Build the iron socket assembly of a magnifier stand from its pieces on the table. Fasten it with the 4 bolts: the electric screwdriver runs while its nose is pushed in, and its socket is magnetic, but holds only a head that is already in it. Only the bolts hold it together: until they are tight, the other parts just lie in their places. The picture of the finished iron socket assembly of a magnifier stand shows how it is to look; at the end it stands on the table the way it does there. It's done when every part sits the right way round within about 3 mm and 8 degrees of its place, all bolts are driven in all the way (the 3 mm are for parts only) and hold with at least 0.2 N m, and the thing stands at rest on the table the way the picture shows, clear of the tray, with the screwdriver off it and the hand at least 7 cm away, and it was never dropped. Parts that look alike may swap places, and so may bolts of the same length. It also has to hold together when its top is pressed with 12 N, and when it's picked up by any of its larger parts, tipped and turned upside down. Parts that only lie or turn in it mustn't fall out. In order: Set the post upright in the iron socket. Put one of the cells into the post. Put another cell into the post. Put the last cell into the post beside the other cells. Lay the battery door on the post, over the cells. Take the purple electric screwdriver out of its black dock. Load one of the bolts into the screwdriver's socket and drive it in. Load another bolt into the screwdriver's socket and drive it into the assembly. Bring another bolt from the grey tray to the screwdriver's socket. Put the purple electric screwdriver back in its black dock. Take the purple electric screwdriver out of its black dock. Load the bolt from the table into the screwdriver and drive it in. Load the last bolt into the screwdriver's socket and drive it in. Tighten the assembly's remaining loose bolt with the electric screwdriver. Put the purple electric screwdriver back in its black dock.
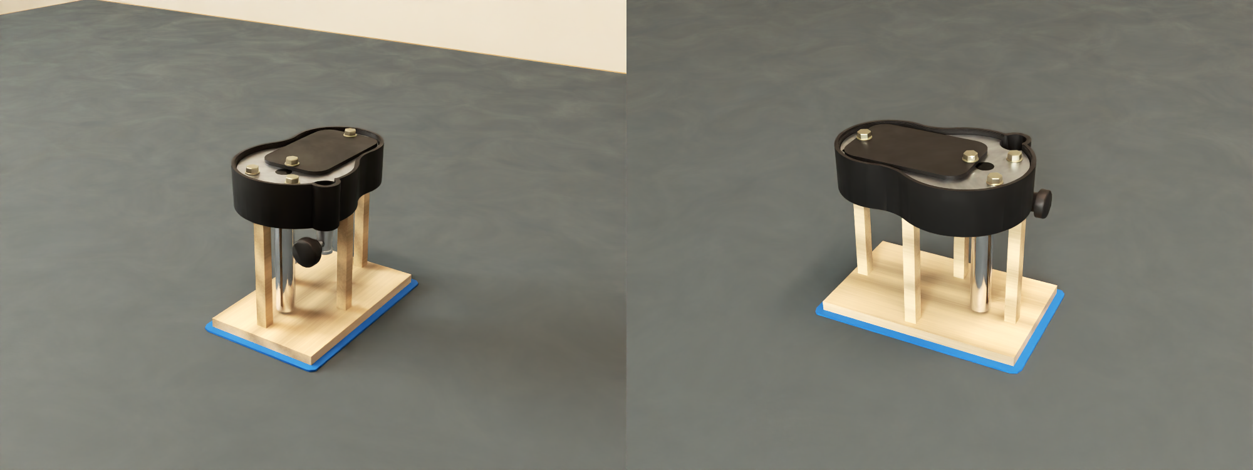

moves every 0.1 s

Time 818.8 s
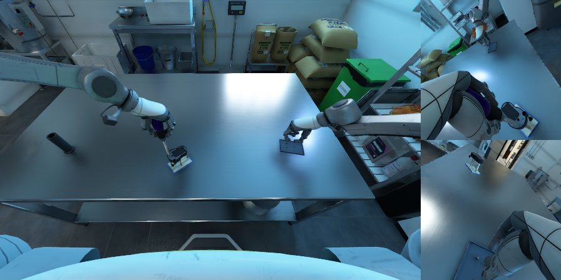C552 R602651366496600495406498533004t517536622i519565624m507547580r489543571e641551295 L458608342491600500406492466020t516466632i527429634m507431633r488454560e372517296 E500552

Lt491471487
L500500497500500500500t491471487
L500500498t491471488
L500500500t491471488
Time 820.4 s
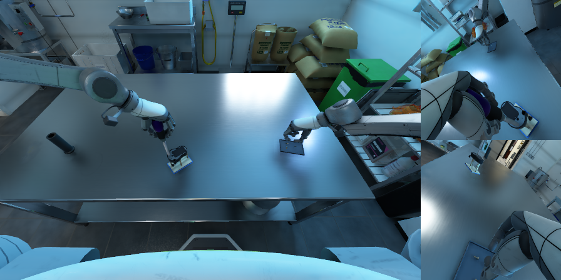C552 R602651366496600495406498533004t517536622i519565624m507547580r489543571e641551294 L458609341491600500406492466020t516466632i527429634m507431633r488454560e372517296 E500552

Lt491471487
Lt491471487
Lt491471487
Lt491471487
Lt491471487
R499499499 Lt491471487
Lt491471487
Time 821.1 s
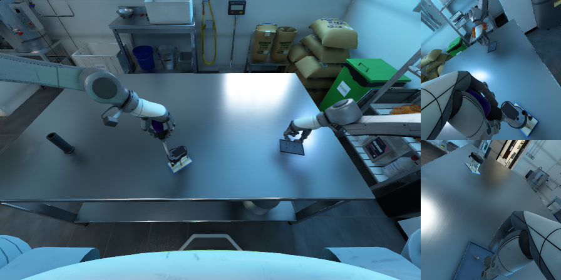C552 R602651366496600495406498533004t517536622i519565624m507547580r489543571e641551294 L458609341491600500406492466020t516466632i527429634m507431633r488454560e372517296 E500552

Lt491471487
Lt491471487
Lt491471487
Lt491471487
Lt491471487
Lt491471487
Lt491471487
Lt491471487
Lt491471487
Lt491471487
Lt491471487
Lt491471487
Lt491471487
Lt491471487
Lt491471487
Lt491471487
Lt491471487
Lt491471487
Lt491471487
Lt491471487
Lt491471487i496515495
Lt491471487
Lt491471487
Lt491471488
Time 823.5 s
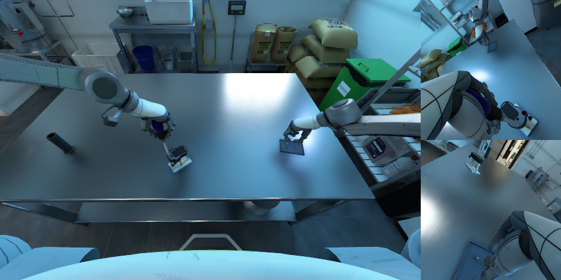C552 R601651366496600495406498533004t517536622i519565624m507547580r489543571e641551294 L458609341491600500406492466020t516467632i526429634m507431633r488454560e372517296 E500552

Lt491471488
Lt491471487m500511495
Lt491471487
Lt491471487
Lt491471487m500510495
Lt491471487
Lt491471487
Lt491471488
Lt491471488
Lt491471487
Lt491471487
Lt491471487
Lt491471487
Lt491471487
Lt491471487
Lt491471487
Lt491471487
Lt491471487
Lt491471487
Lt491471487
Lt491471487
Lt491471487i498515495
Lt491471487
Lt491471487
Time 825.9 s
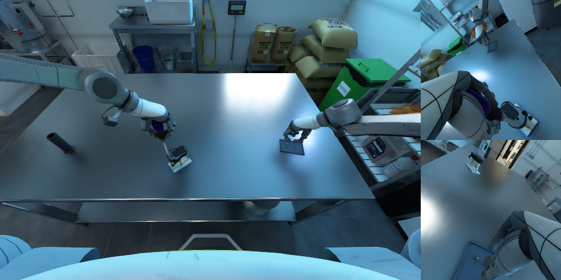C552 R601651366496600495406498533004t517536622i519565624m507547580r489543571e641551294 L458609341491600500406492466020t516466632i527429634m508431633r488454560e372517296 E500552

Lt491471487
Lt491471488
Lt491471488
Lt491471488
Lt491471487
Lt491471487
Lt491471487
Lt491471488
Lt491471488
Lt491471487
Lt491471487
Lt491471487
Lt491471488
Lt491471488
Lt491471487
Lt491471487
Lt491471487
Lt491471488
Lt491471488
Lt491471487
Lt491471487
Lt491471487
Lt491471487
Lt491471487
Lt491471488
Lt491471488
Lt491471487
Lt491471487
Lt491471487
Lt491471487
Lt491471487
Lt491471487
Lt491471487
Lt491471487
Lt491471487
Lt491471487
Lt491471487
Lt491471487
Lt491471487
Lt491471487
Lt491471487
Lt491471487
Lt491471487
Lt491471487
Lt491471487
Lt491471487
Lt491471487
Lt491471487
Lt491471487
Lt491471487
Lt491471487
Lt491471487
Lt491471487
Lt491471487
L500501498t491471487
L500502498t491471487
L499504498t492471488
L499505498t492471488
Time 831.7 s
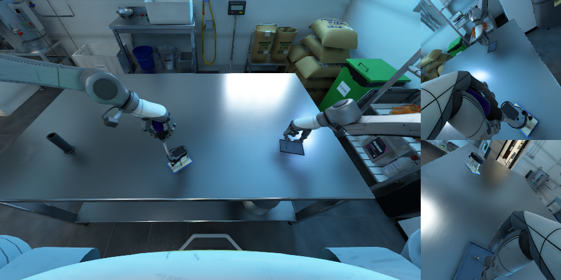C552 R601651366496600495406498533004t517536622i519565624m507547580r489543571e641551295 L458609341491600501406492466020t516467632i527429634m508431633r488454560e372518297 E500552

L499505498t492471488
L500505498t492471488
L500505499t492471488
L499504499t492471488
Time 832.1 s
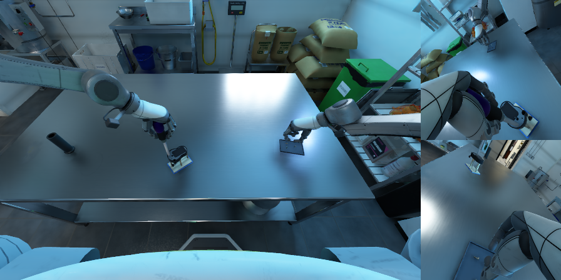C552 R601651366496600495406498533004t517536622i519565624m507547580r489543571e641551295 L458610342491600501406492466020t516467632i527430634m508431633r488454560e372518298 E500552

Lt492471487
L499505498t492471487
Lt492471487
Lt492471487m499510496
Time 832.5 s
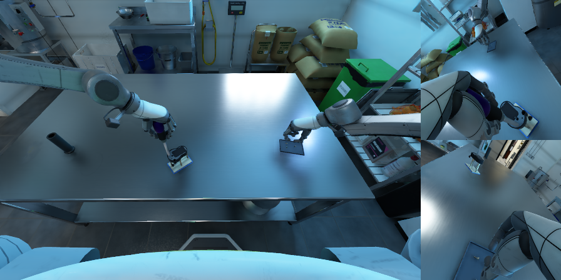C552 R601651366496600495406498533004t517536622i519565624m507547580r489543571e641551295 L458611342491600501406492466020t516467632i527430633m508431633r488454560e372518298 E500552

Lt492471487
Lt492471488
Lt492471488
Lt492471488
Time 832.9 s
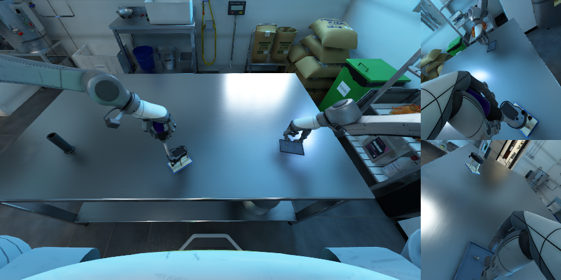C552 R601651366496600495406498533004t517536622i519565624m507547580r489543571e641551295 L458611342491600500406491466020t516467632i527430633m507431633r488454560e372518298 E500552

Lt492471488
Lt492471488
Lt492471488
Lt492471488
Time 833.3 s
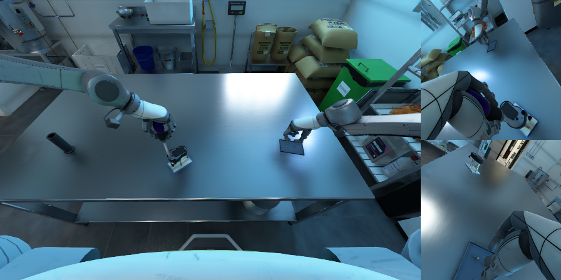C552 R601651366496600495406498533004t517536622i519565624m507547580r489543571e641551295 L458611342491600500406491466020t516467632i527430633m507431633r488454560e372518298 E500552

L499504499t492471488
Lt492471488
Lt492470487
Lt492470487
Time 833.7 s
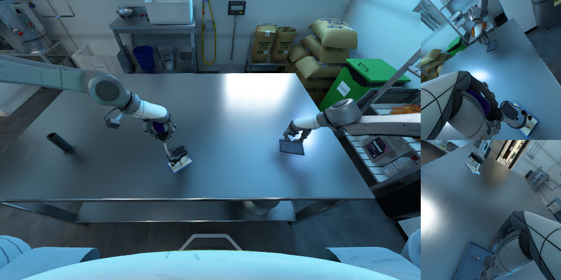C552 R601651366496600495406498533004t517536622i519565624m507547580r489543571e641551295 L458611342491600500406491466020t516467632i527430633m507431633r488454560e372518298 E500552

L499504498t492470487
Lt492471487
Lt492470487
Lt492470487
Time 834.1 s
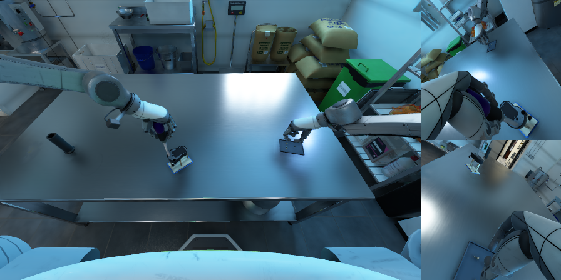C552 R601651366496600495406498533004t517536622i519565624m507547580r489543571e641551295 L458611342491600500406491466020t516467632i527430633m507431633r488454560e372518298 E500552

L498504498t492470487
Lt492470487
Lt492471487
Lt492471487
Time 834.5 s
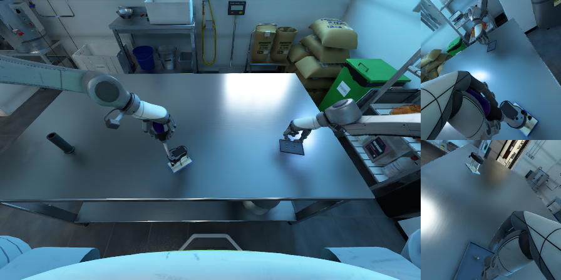C552 R601651366496600495406498533004t517536622i519565624m507547580r489543571e641551295 L458611342491600500406492466020t516467632i527429633m507431633r488454560e372518298 E500552

Lt492471487
Lt492471488i497515495
Lt492470488
Lt492470488
Lt492470487
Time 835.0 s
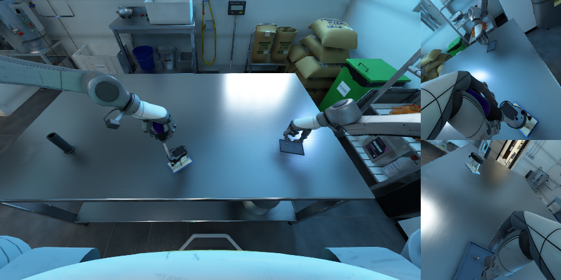C552 R601651366496600495406498533004t517536622i519565624m507547580r489543571e641551295 L458611342491600500406492466020t516467632i527429633m507431633r488454560e372519298 E500552

Lt492470487
Lt492470487
Lt492470487
Lt492470487
Lt492470487
Lt492470487
Lt492470487
Lt492470487
Lt492470487
Lt492470487
Lt492470487
Lt492470487
Lt492470487
Lt492470487
Lt492470487
Lt492470487
Lt492470487
Lt492470487
Lt491470487
Lt491470487
Lt491470487
Lt491470487
Lt491470487
Lt491470487
Lt491470487
Lt491470487
Lt491470487
Lt491470487
Lt491470487
Lt491470487
Lt491470487
Lt491470487
Lt491470487
Lt491470487
Lt491470487
Lt491470487
Lt491470487
Lt491470487
Lt491470487
Lt491470487
Lt491470487
Lt491470487
Lt491470487
Lt491470487
Lt491470487
Lt491470487
Lt491470487
Lt491470487
Lt491470487
Lt491470487
Lt491470487
Lt491470487
Lt491470487
Lt491470487
Lt491470487
Lt491470487
Lt491470487
Lt491470487
Lt491470487
Lt491470487
Lt491470487
Lt491470487
Lt491470487
Lt491470487
Lt491470487
Lt491470487m500509497
Lt491470487
Lt491470487
Lt491470487m500509496
Lt491470487
Lt491470487
Lt491470487
Lt491470487
Lt491470487
Lt491470487
Lt491470487
Lt491470487
Lt491470487
Lt491470487
Lt491470487
Lt491470487
Lt491470487
Lt491470487
Lt491470487
Lt491470487
Lt491470487
Lt491470487
Lt491470487
Lt491470487
Lt491470487
Lt491470487
Lt491470487
Lt491470487
Lt491470487
Lt491470487
Lt491470487
Lt491470487
Lt491470487
Lt491470487
Lt491470487
Lt491470487
Lt491470487
Lt491470487
Lt491470487
Lt491470487
Lt491470487
Lt491470487
Lt491470487
Lt491470487
Lt491470487
Lt491470487
Lt491470487
Lt491470487
Lt491470487
Lt491470487
Lt491470487
Lt491470487
Lt491470487
Lt491470487
Lt491470487
Lt491470487
Lt491470487
Lt491470487
Lt491470487
Lt491470487
Lt491470487
Lt491470487
Lt491470487
Lt491470487
Lt491470487
Lt491470487
Lt491470487
Lt491470487
Lt491470487
Lt491470487
Lt491470487
Lt491470487
Lt491470487
Lt491470487
Lt491470487
Lt491470487
Lt491470487
Lt491470487
Lt491470487
Lt491470487
Lt491470487
Lt491470487
Lt491470487
Lt491470487
Lt491470487
R499500499 L499503499t491470487
R498503498500501500500 L499499499t491470487
R496508497500502500500 L498493498t491470487
R495513495500503500500 L499487498t491470487
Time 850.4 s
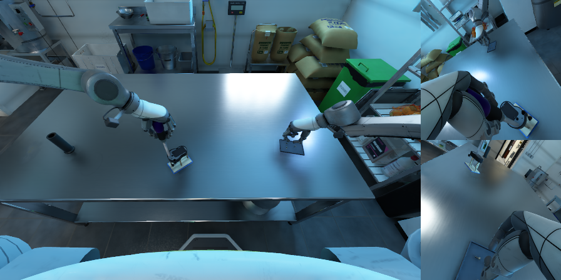C552 R601653366496600495406498534004t517536622i519565624m507547580r489543571e641552294 L458610341491600500406492466020t516467632i527429634m507431633r488454560e372518297 E500552

R494517494500503500500 L500481499t491470487
R495516495500503500500 L500480498t491470487
R497513497 L500485498t491470487
R498510498501501500500 L500492499t491470487
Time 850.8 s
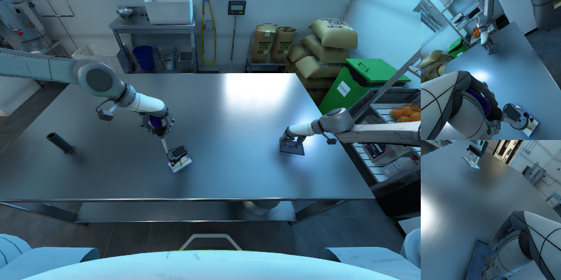C552 R599660364495600495407498538004t517536622i519565624m507547580r489543571e641557294 L458603341491600500406492466020t516467632i527429634m507431633r488454560e371515294 E500552

R499508499 Lt491470487
R499506499 Lt491470487
R499503499 L499498499t491470487
R500502498i499501500 Lt491470487
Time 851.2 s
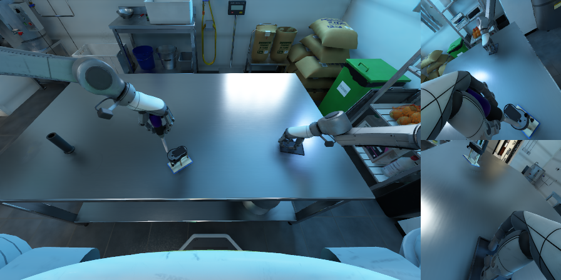C552 R599662364495600496408497538003t517536622i519564623m507547580r489543571e641559294 L458603341491600500406492466020t516467632i527429634m507431633r488454560e371515294 E500552

Lt491470487
Ri499502501 Lt491470487
Lt491470487
Lt491470487
Lt491470487
Rt500499501 Lt491470487
Ri499502502 Lt491470487
Lt491470487
Lt491470487
R500502499i499503502 Lt491470487
Rt500499501 Lt491470487
Lt491470487
Lt491470487
Lt491470487
Rt500498501i499504502 Lt491470487
Lt491470487
Lt491470487
Lt491470487
Lt491470487
Lt491470487
Lt491470487
Ri498505502 Lt491470487
Lt491470487
Ri498505503 Lt491470487
Rt499497501 Lt491470487
Lt491470487
Lt491470487
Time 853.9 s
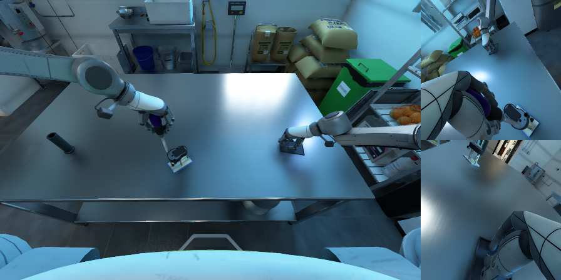C552 R599662364495600496408497538004t517535622i518565624m507547580r489543571e641559295 L458603342491600500406492466020t516467632i527429634m507431633r488454560e371515294 E500552

Lt491470487
Lt491470487
Ri498505503 Lt491470487
Lt491470487
Ri498506503 Lt491470487
Lt491470487
Rt500499501 Lt491470487
Lt491470487
Lt491470487
Lt491470487
Lt491470487
Lt491470487
Lt491470487
Lt491470487
Lt491470487
Rt500499500 Lt491470487
Ri498506502 Lt491470487
Lt491470487
Lt491470487i496516495
Rt500500501 Lt491470487
L500499499t491470487
Lt491470487
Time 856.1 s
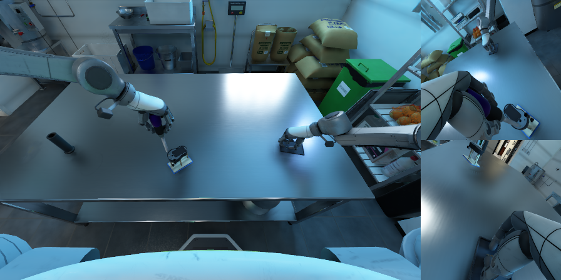C552 R599662364495600496408497538004t517536622i518566624m507547580r489543571e641559295 L458603341491600500406492466020t516467632i526429634m507431633r488454560e371515295 E500552

Lt491470487
Lt491470487
Lt491470487
Lt491470487
Lt491470487
Lt491470487
Ri499504503 Lt491470487
Lt491470487
Lt491470487
Lt491470487i498516494
Lt491470487
Lt491470487
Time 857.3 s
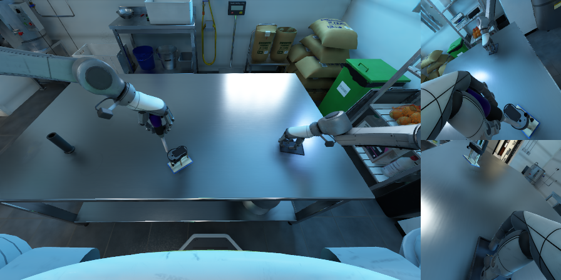C552 R599662364495600496408497538004t517536623i518566624m507547580r489543571e641559295 L458603341491600500406492466020t516467632i527429634m507431633r488454560e371515295 E500552

Rt500499500 Lt491470487
Rt500501500i499503502 Lt491470487
Ri499500500 Lt491470487
Rt500505499i500496499m500500499r500500499 Lt491470487
Rt501507498i501494498m500500496r500500497 Lt491470487
Rt500507497i501493497 Lt491470487
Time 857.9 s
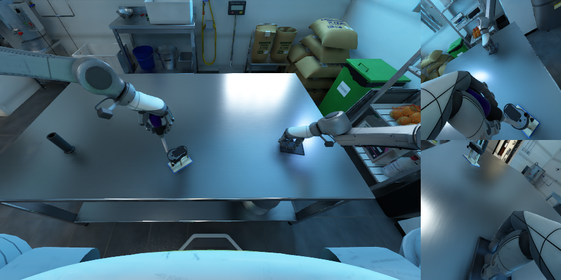C552 R599663364495600496408497538000t518541621i519561622m507547577r489543569e641559294 L458603341491600500406492466020t516467632i527429634m507431633r488454560e371515294 E500552

Rt500506498i501494498m500500497r500500497 Lt491470487
Rt500504499m500500497r500500497 Lt491470487
Rt499502500m500500497r500500497 Lt491470487
Rt499502500i500497500m500500497r500500497 Lt491470487
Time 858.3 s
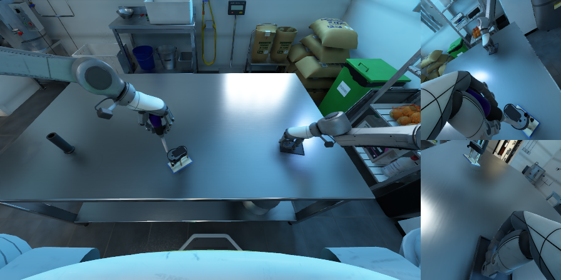C552 R599663364495600496408497538000t519544620i520558621m507547573r489543566e641559294 L458603341491600500406492466020t516467632i527429634m507431633r488454560e371515294 E500552

Rt499503500m500500497r500501497 Lt491470487
Rt500503500m500500497r500501497 Lt491470487
Rt500504499i500497499m500500497r500501497 Lt491470487
Rt500504499m500501497 Lt491470487
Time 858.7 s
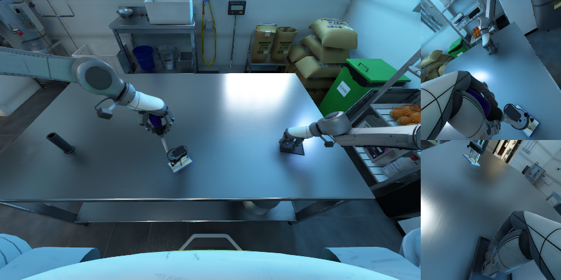C552 R599663364495600496408497538000t519545621i520557622m507547570r489545562e641559294 L458603341491600500406492466020t516467632i527429634m507431633r488454560e371515294 E500552

Rt500504499i501496499r500501498 Lt491470487
Rt500504499 Lt491470487
Rt500505499m500501499r499502499 Lt491470487
Rt500505498 Lt491470487
Rt500505498 Lt491470487
Rt500505498 Lt491470487
Rt500505498 Lt491470487
Rt500505498 Lt491470487
Rt500505498 Lt491470487
Rt500505498 Lt491470487
Rt500505498 Lt491470487
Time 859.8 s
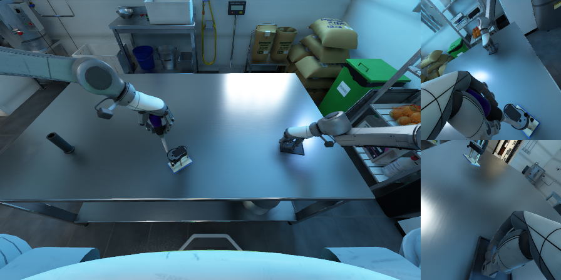C552 R599663364495600496408497538000t519545621i520557622m507549568r488547560e641559294 L458603341491600500406492466020t516467632i527429634m507431633r488454560e371515294 E500552

R500499499t500505498 L504497499499500499500t491470487
R500497499t500505498 L513494500497500499500t491470487
R497493495500498501500t500505498 L525492502495500498500t491470487
R492489489499495503500i500495498 L537489503493500496500t491470487
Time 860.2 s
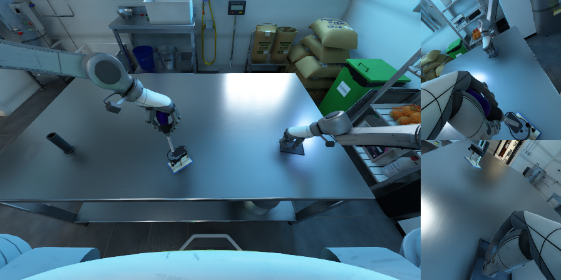C552 R598661363494600495407496536000t519545621i520557622m507549568r488547560e641558294 L466601342494600494406492466020t516467632i527429634m507431633r488454560e374515298 E500552

R487488481499492506500 L544487502491500495500t491470487
R482489473498488508500t501506498 L546487502491500495500t491470487
R480490468498485510500 L545487502491500495500t491470487
R478491466498484511500 L544487503491500495500t491470487
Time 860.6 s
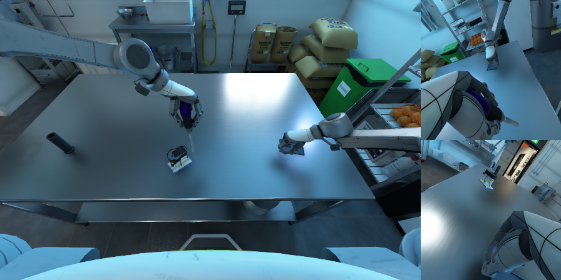C552 R590657351484598491403485518000t519545622i520557623m507549567r488547560e643557291 L486595343500598480406493468020t516467632i527429634m507431633r488454560e386516311 E500552

R476491465498485511500 L543488503491499495500t491470487
R475491467499485512500 L544490502491499494500t491470487
R476492468500484512500 L540492501492500495500t491470487
R476492471500484512500 L531495500494500496500t491470487
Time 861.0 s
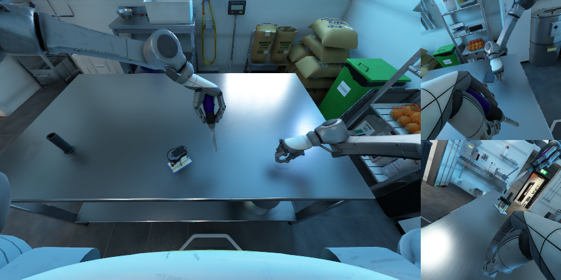C552 R579653337470594486405469496000t519545622i520557623m507549567r488547560e644559288 L505591344506594467405495468020t516467632i527429634m507431633r488454560e399520321 E500552

R475491472500485512500 L519497500497500497500t491470487
R475492474501485512500 L507498499499500498500t491470487
R475492476502485513500e494510508 Lt491470487
R476492478502486513500 Lt491470487
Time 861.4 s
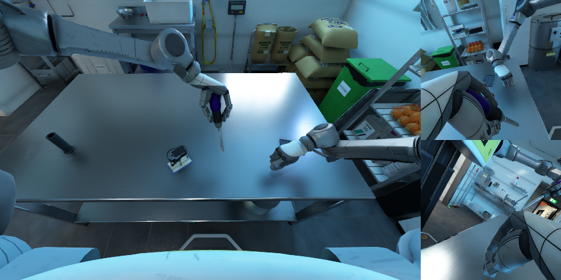C552 R568649326457588480415453475000t519545622i520557623m507549567r488547560e643561289 L508591344508593465405496469020t516467632i527429634m507431633r488454560e402521323 E500552

R476492481503486513500 Lt491470487
R476492483504486513500 Lt491470487
R477492485504487513500 Lt491470487
R477492487504487513500 Lt491470487
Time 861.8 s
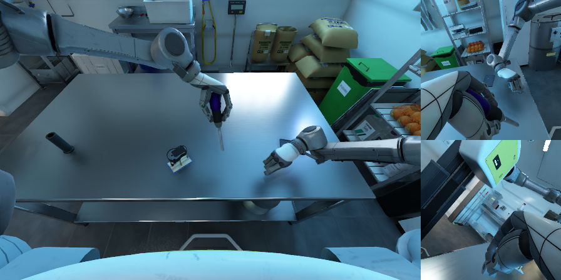C552 R558645319445580475433440456000t519545622i520557623m507549567r488547560e641566292 L508590344508593465405496468020t516467632i527429634m507431633r488454560e402521323 E500552

R477492490505487513500 Lt491470487
R476492492505488513500 Lt491470487
R477492494505488514500 Lt491470487
R477492497506489514500 Lt491470487
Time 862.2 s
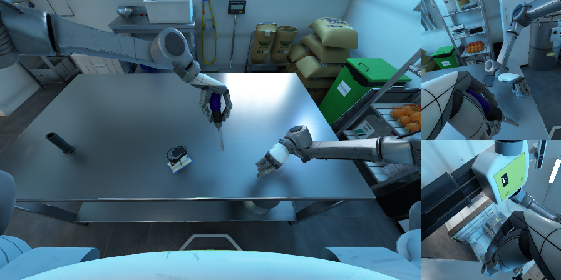C552 R548642317435570470456433440000t519545622i520557623m507549567r488547560e636573297 L508590344508593465405497468020t516467632i527429634m507431633r488454560e402521323 E500552

R477492498507489514500 Lt491470487
R476492500507490514500 Lt491470487
R475492503507491514500 Lt491470487
R475493504508491514500 Lt491470487
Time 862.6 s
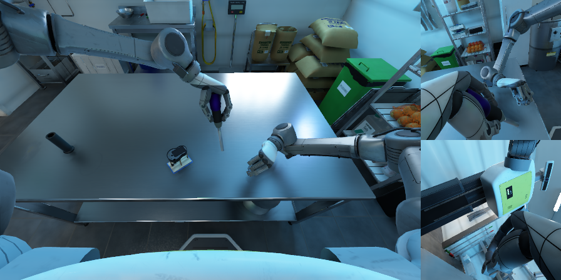C552 R538638317427559467477433430000t519545622i520557623m507549567r488547560e628579302 L508590344508593465405497468020t516467632i527429634m507431633r488454560e402521323 E500552

R475493506509491514500e475511517 Lt491470487
R476492508509491515500 Lt491470487
R476492510509492515500 Lt491470487
R476492511509493514500 L499499499t491470487
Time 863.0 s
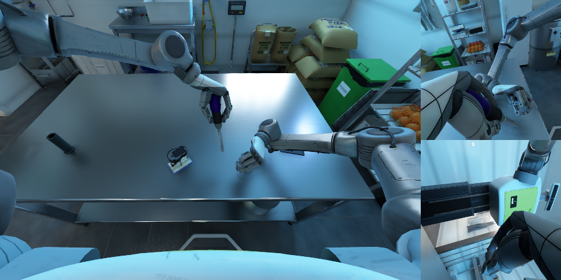C552 R527636321418545463504442419000t519545622i520557623m507549567r488547560e618585309 L508592344508593465405497468020t516467632i527429634m507431633r488454560e403522323 E500552

R476492511509494514500 Lt491470487
R476493512510494515500 Lt491470487
R478494511509495514500 Lt491470487
R483495508507497510500 Lt491470487
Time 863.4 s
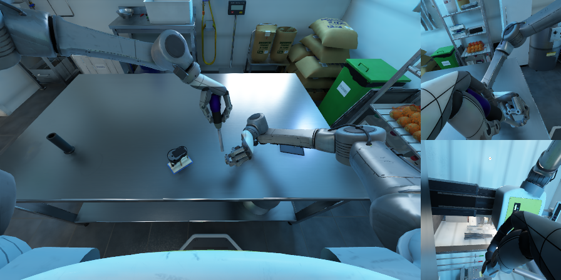C552 R517632327413532461523456413000t519545622i520557623m507549567r488547560e608590314 L508592344508593465405497468020t516467632i527429634m507431633r488454560e403522323 E500552

R489497505505498506500 Lt491470487
R495498502502499503500 Lt491470487
Lt491470487
Lt491470487
Lt491470487
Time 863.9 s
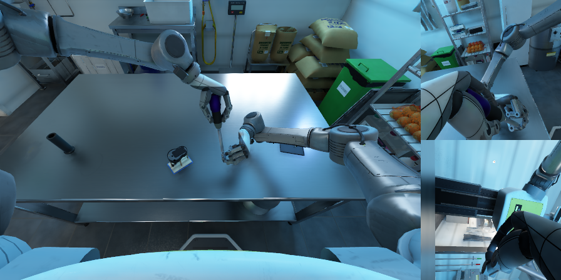C552 R515632328413529461525459412000t519545622i520557623m507549567r488547560e604591315 L508592344508593465405497468020t516467632i527429634m507431633r488454560e403522323 E500552

Lt491470488
Lt491470488
Lt491470487
Lt491470487
Lt491470487
Lt491470487
Lt491470487
Lt491470487
Lt491470487
Lt491470487
Lt491470487
Lt491470487
Lt491470487
Lt491470487
Lt491470487
Ri501496498 Lt491470487
Lt491470487
Lt491470487
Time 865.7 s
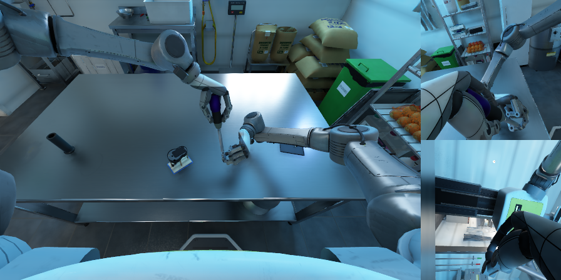C552 R515632328413529461525459412000t519545622i520557623m507549567r488547560e604591315 L508592344508593465405497468020t516467632i527429634m507431633r488454560e403522323 E500552

Lt491470487
Lt491470487
Lt491470487
Lt491470487
Lt491470487
Lt491470487
Lt491470487
Lt491470487
Lt491470487
Lt491470487
Lt491470487
Lt491470487
Lt491470487
Lt491470487
Rt501506497 Lt491470487
Rt501506497 Lt491470487
Rt501506497 Lt491470487
Rt501506497 Lt491470487
Rt501506497 Lt491470487
Rt501506497 Lt491470487
Rt501506497 Lt491470487
Rt501506497 Lt491470487
Rt501506497 Lt491470487
Lt491470487
Lt491470487
Lt491470487
Lt491470487
Lt491470487
Lt491470487
Lt491470487
Lt491470487
Lt491470487
Lt491470487
Lt491470487
Lt491470487
Lt491470487
Lt491470487
Lt491470487
Lt491470487
Lt491470487
Lt491470487
Lt491470487
Lt491470487
Lt491470487
Lt491470487
Lt491470487
Lt491470487
Lt491470487
Lt491470487
Lt491470487
Lt491470487
Lt491470487
Lt491470487
Lt491470487
Lt491470487i497515495
Lt491470487
Lt491470487
Lt491470487
Lt491470487
Lt491470487
Lt491470487
Lt491470487
Lt491470487
Lt491470487
Lt491470487
Lt491470487
Lt491470487
Lt491470487
Lt491470487
Lt491470487
Lt491470487
Lt491470487
Lt491470487
Lt491470487
Lt491470487
Lt491470487
Lt491470487
Lt491470487
Lt491470487
L499499499501502499500t491470487
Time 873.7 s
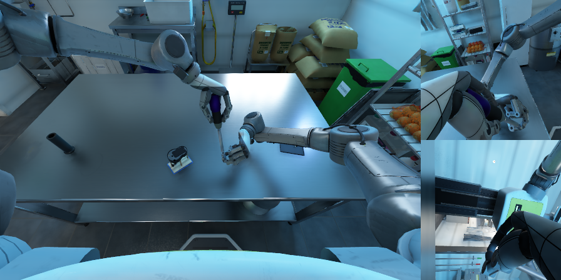C552 R515632328413529461525459412000t519545622i520557623m507549567r488547560e604591315 L508592344508593465405497469020t516467632i526429634m507431633r488454560e403522323 E500552

L499499499501505498500t491470487
L499499498502510496500t491470487
L500500498502513495500t491470487
L500501498502515494500t491470487
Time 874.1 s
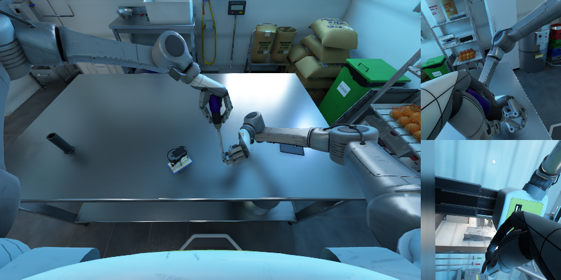C552 R515632328413529461525459412000t519545622i520557623m507549567r488547560e604591315 L508592344509594466401503484020t516467632i526429634m507431633r488454560e402528324 E500552

L500500498503515494500t491470487
L500500498503515494500t491470487
L500500498502515494500t491470487
L500501499502515494500t491470487
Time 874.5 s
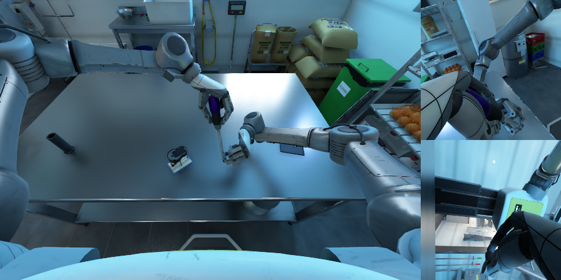C552 R515632328413529461525459412000t519545622i520557623m507549567r488547560e604591315 L508593343510594468401513507020t516467632i526429634m507431633r488454560e402536326 E500552

L500501499503515494500t491470487
L500500499502512495500t491470487
L500500498502509497500t491470487
L500499498501505499500t491470487
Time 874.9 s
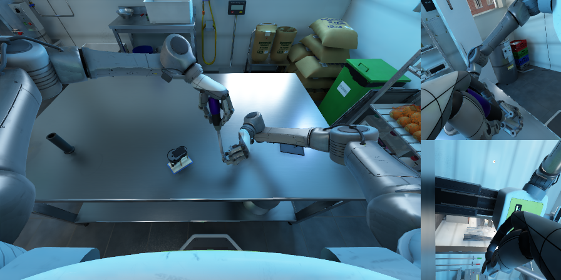C552 R515632328413529461525459412000t519545622i520557623m507549567r488547560e604591315 L508593343511595469405518524020t516467632i526429634m507431633r488454560e405542327 E500552

Lt491470487
Lt491470487
L499499499500500500500t491470487
Lt491470487
Lt491470487
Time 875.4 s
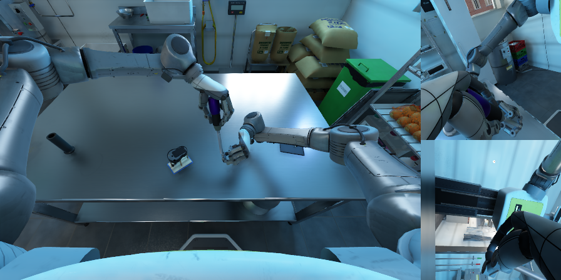C552 R515632328413529461525459412000t519545622i520557623m507549567r488547560e604591315 L508593343510595469405518525020t516467632i526429634m507431633r488454560e405542328 E500552

Lt491470487
Lt491470487
Rt502506497 Lt491470487
Rt502506497 Lt491470487
Rt502506497 Lt491470487
Rt502506497 Lt491470487
Rt502506497 Lt491470487
Rt502506497 Lt491470487
Rt502506497 Lt491470487
Rt502506497 Lt491470487
Rt502506497 Lt491470487
Rt502506497 Lt491470487
Rt502506497 Lt491470487
Rt502506497 Lt491470487
Rt502506497 Lt491470487
Rt502506497 Lt491470487
Rt502506497 Lt491470487
Rt502506497 Lt491470487
Rt502506497 Lt491470487
Rt502506497 Lt491470487
Rt502506497 Lt491470487
Rt502506497 Lt491470487
Rt502506497 Lt491470487
Rt502506497 Lt491470487
Rt502506497 Lt491470487
Rt502506497 Lt491470487
Rt502506497 Lt491470487
Rt502506497 Lt491470487
Rt502506497 Lt491470487
Rt502506497 Lt491470487
Rt502506497 Lt491470487
Rt502506497 Lt491470487
Rt502506497 Lt491470487
Rt502506497 Lt491470487
Rt502506497 Lt491470487
Rt502506497 Lt491470487
Rt502506497 Lt491470487
Rt502506497 Lt491470487
Rt502506497 Lt491470487
Rt502506497 Lt491470487
Rt502506497 Lt491470487
Rt502506497 Lt491470487
Rt502506497 Lt491470487
Rt502506497 Lt491470487
Rt502506497 Lt491470487
Rt502506497 Lt491470487
Rt502506497 L500499499t491470487
Rt502506497 L500501498t491470487
Rt502506497 L500504496500499500500t491470487
Rt502506497 L501506495t491470487
